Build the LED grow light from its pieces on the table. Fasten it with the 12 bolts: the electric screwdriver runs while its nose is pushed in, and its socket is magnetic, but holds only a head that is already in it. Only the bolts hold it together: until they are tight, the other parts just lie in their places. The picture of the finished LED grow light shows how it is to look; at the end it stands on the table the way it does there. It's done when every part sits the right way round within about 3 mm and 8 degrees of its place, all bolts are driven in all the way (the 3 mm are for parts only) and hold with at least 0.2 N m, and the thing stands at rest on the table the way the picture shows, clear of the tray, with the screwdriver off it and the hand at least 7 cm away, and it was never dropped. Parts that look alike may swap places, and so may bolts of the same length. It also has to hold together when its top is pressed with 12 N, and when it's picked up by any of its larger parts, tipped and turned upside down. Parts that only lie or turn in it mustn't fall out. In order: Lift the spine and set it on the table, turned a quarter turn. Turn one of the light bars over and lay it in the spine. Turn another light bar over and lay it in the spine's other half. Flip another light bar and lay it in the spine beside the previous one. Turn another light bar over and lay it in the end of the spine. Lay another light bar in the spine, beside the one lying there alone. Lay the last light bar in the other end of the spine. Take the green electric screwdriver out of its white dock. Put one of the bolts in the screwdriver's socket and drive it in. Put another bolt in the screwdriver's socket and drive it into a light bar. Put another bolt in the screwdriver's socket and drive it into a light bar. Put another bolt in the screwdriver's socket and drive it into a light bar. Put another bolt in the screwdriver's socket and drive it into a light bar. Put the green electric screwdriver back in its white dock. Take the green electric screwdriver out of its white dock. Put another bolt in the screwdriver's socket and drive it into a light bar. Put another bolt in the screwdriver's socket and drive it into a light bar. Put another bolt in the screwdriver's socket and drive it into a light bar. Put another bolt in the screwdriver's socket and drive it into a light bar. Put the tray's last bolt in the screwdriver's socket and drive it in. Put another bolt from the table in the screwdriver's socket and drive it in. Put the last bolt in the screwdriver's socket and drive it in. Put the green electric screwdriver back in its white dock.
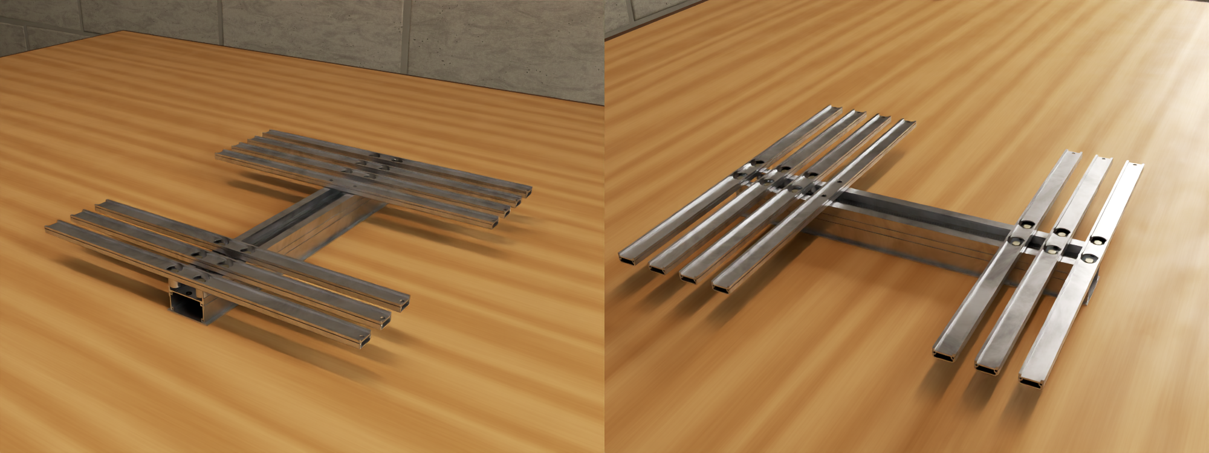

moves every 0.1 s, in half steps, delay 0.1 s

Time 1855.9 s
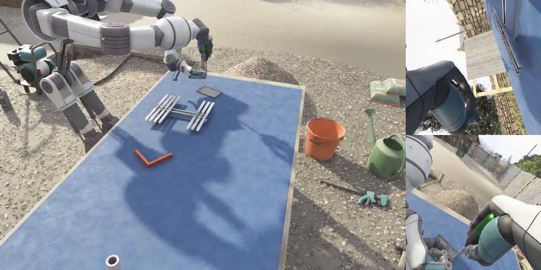C536 R510667673508598519527480594021t521536653i533576655m508577654e418609563 L511699673598518496499527596000t524449634i528435635m509445584e440640801

R503498500500466500500e518530531
R501498501500466500500
R501500501500468500500t503529490
R501500501499468501500
R503498500499468501500e524508545 Lt500496498
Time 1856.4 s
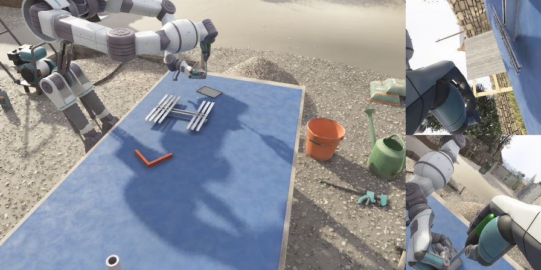C536 R510667672502598521499479598021t521536653i533576654m508577654e422616571 L511699673598517496499527596000t524449634i528435635m509445584e440640801

R503498500499468501500
R503498500500470500500
hold
R499496501497492500500
R499494501i498484494
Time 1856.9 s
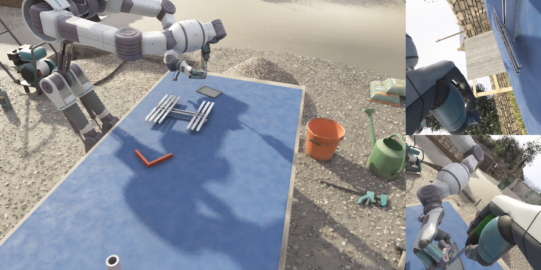C536 R510667672498598520480480596021t521536653i533576654m508577654e426617579 L512699673598517496499528596000t524449634i528435635m509445584e440640801

R499490501500500500500
R500488500
R500484500
R500476500e500482500
R500470500 Lt501497498m500500501
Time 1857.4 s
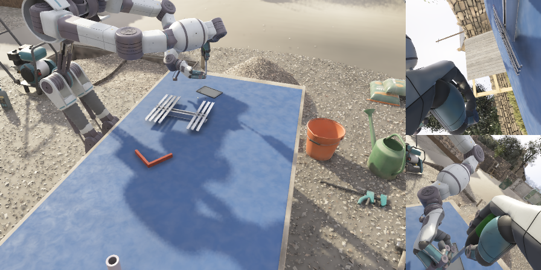C536 R510665673498598520480480596021t521536653i534576654m508577654e426616579 L511699673598517496499528596000t524449634i528435635m509445584e440640801

R500470500 Lt501496498
R499482501 Li501503499
R500490500 Lm500500499
hold
Li500502499m500501500
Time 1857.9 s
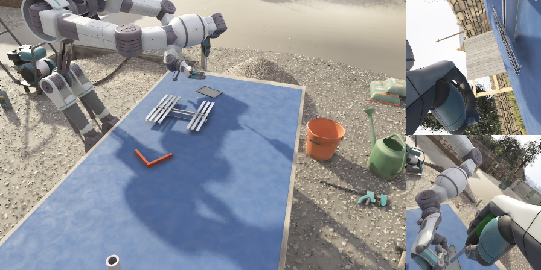C536 R510660673498598520480480596021t521536653i534576654m508577654e426613579 L511699673598517496499527596000t524449634i529436635m509445584e440640801

Lm500500501
Lm500500502
hold
hold
hold
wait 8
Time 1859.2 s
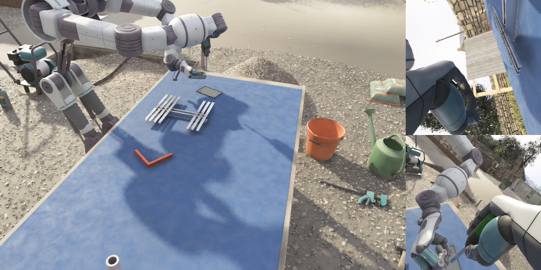C536 R510660672498598520480480596020t521536653i534576654m508577654e426614579 L511699673598517496499527596000t524449634i528436635m509446586e440640801

hold
hold
hold
hold
hold
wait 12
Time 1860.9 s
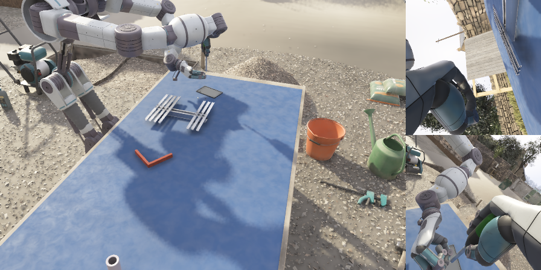C536 R510660672498598520480480596020t521536653i534576654m508577654e426614579 L511699673598517496499527596000t524449634i528436635m509446586e440640801

Lt501495497i501503498m500500501
R500492494 Lt501492496i501506497
R501484487 Lt502487493i502511494m500500499
R501474470 L501500501502502504500m500500498
R497470456e489482476 L501502501502504510500t502492496i502506497
R494468437 L506504505505508521500t501497498i500502499m500500501
R485472425500502500500 L507506507508512529500t501498498i500501499m500500503
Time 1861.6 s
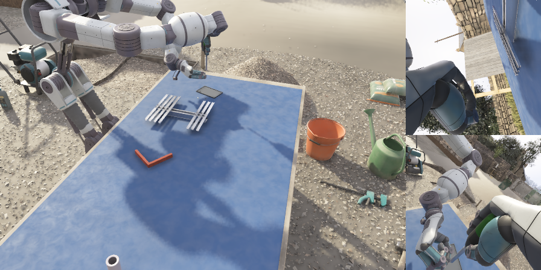C536 R510654664498598520480480596020t521536653i534576654m508577654e424611574 L512700673597524494499526597000t524448634i529436635m509446585e440637802

R471482420500506500500e461492428 L513508512510518542500m500500504
R457492426500512500500t503529490 L514512511510520551500t502490495i502508496m500500502
R446496441500518500500 L517510508512518555500t503483490i503514491m500500498e518414501
R439498457501526501500 L513510501512512555500t503484490m500500496
R435496472501530501500e428486413 L508508491510502553500t502489493i501510494m500500499e543408460
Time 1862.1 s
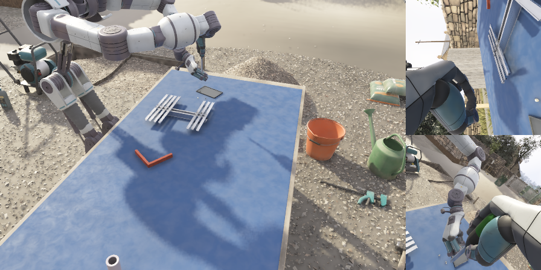C536 R499652648501598520493480598020t521536653i534576654m508577654e410610553 L515704675578561485504518598000t523448633i528436635m509446586e442620804

R433500481499534501500 L499512483510492551500t501499497i500500498m500500504e548416446
R429498488500538500500 L493510469509480549500t501507499i499493500m500500507e556418426
R425496490500540500500 L486506459510468548500t501508500i499492501m500500503
R422498487503540500500 L480510454513460548500m500500503e560420392
R422496487503540500500 L480508451517458546500e551448399
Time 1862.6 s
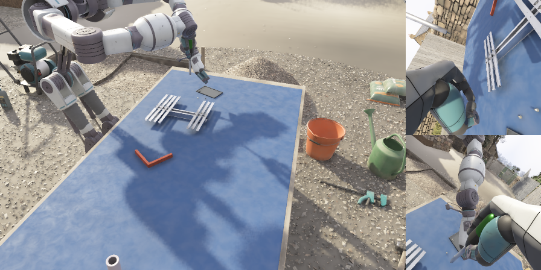C536 R482652644507598518525481595020t521536653i534576654m508577654e391603534 L511708668547588502480509598000t524455633i527429635m509446591e455602787

R423504488503540500500 L480512451516456548500e542480408
R428512492500540500500 L477514451514456546500
R433526492500536500500e437454468 L480512451514456546500
R439540492500534500500 L481508450513458545500
R442564492501530501500 L481510450511464541500
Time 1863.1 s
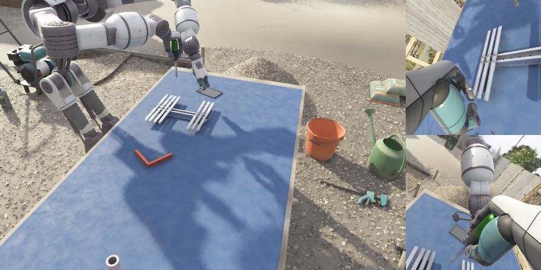C536 R466656642513598515552480583020t521536653i534576654m508577654e373592524 L505711658509597522449485585000t524456633i527428636m509446593e464596762

R443582493501528501500 L477518454508472538500
R447592495500526500500 L477514454501490528500
R452590493500526500500 L476514455493508519500
R456584494500524500500 L469516457485526508500
R463570495500520497500m500488495 L466514457477542501500
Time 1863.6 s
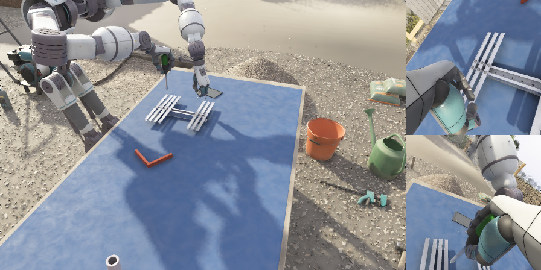C536 R452680639515598512572480566020t521536653i534576654m508577654e366607519 L497716645482596523450471581000t524456633i527428636m509446593e467602752

R472552498499514499500e484556493 L465514456473552497500e499546518
R483536498500510500500 L465514456472554495500
R493520499500506500500i497485495 L468516456470556494500
L469514457470556494500
L470518458470554494500
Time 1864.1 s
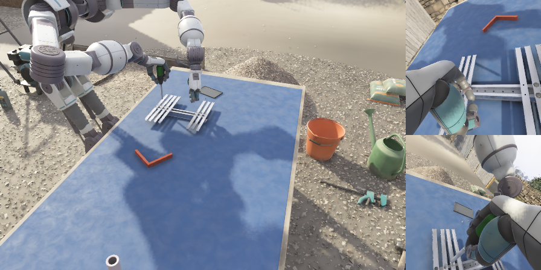C536 R448688639517598511577480560020t521536653i533576654m508577654e363616518 L490719634493599507488492599000t524456633i527428636m509446593e466617756

L471520461472550495500e485594508
Rm500489495 L474524467474544495500
L479526472479536496500
L487530482487524499500
L493528490493512499500
